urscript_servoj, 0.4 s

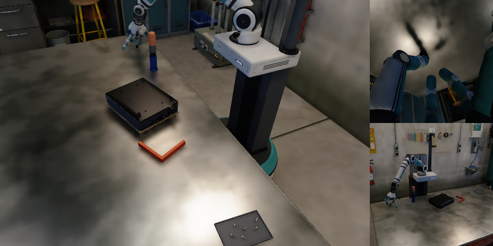R joints 53 49 86 -19 26 38, 446 -578 37, 9 -37 -93, 24 -89 38, 27, tips 0 -21 146, 112 -36 129, 13 18 147, -13 17 147, -112 -36 130. Torso joints 623. Base. Camera 875 1030 773, -34 -68 -65, -91 42 2
servoj([0.9295, 0.8633, 1.4958, -0.3317, 0.4471, 0.6629])
rq_move(211)
set_thumb([0.000, -0.021, 0.146])
set_index([0.112, -0.036, 0.129])
set_middle([0.013, 0.018, 0.147])
set_ring([-0.013, 0.017, 0.147])
set_little([-0.112, -0.036, 0.130])
set_torso([0.623])
set_base([0.000, 0.000, 0.0000])

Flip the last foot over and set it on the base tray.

servoj([0.9235, 0.8488, 1.5295, -0.3546, 0.4296, 0.6916])
rq_move(209)
set_thumb([0.000, -0.022, 0.147])
set_index([0.113, -0.036, 0.129])
set_little([-0.114, -0.037, 0.128])
